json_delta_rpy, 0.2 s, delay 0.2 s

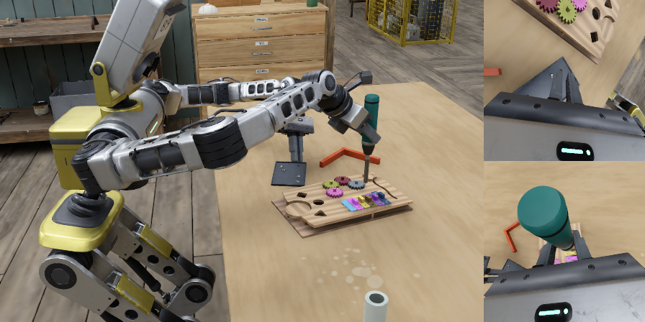R 640 -13 215, 62 35 -71, 50 -87 0, 33. L 472 169 67, 6 -57 -82, -74 -58 35, 8. Base. Camera 447 -1137 691, -9 90 -43, 100 8 -4

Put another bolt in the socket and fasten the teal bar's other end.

{"right": {"position": {"x": 4.8, "y": -4.6, "z": -13.0}, "grip": 0.01}, "left": {"position": {"x": -1.0, "y": 0.2, "z": -5.2}, "rotation": {"roll": 5.4, "pitch": 2.4, "yaw": 4.5}}}
